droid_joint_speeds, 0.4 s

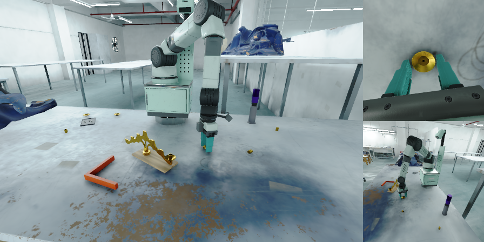R joints -50 58 -15 111 46 17 64, 343 235 17, 0 0 -100, 92 39 0, 47. Camera 1032 231 401, -92 -14 -36, -15 99 0

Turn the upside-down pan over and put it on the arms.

[0.00, 0.00, 0.00, 0.00, 0.00, 0.00, 0.00, 0.55]
